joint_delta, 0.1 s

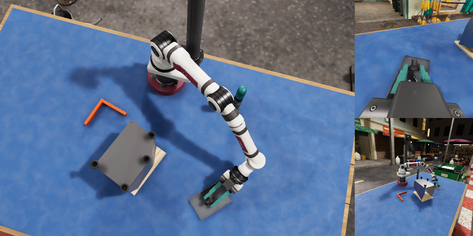R joints -56 76 58 -90 81 106, 465 321 33, 72 -46 -52, -54 -84 0, 30. Camera 560 228 1307, -29 -10 -95, -29 96 -1

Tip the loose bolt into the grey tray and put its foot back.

R492514489466532501494
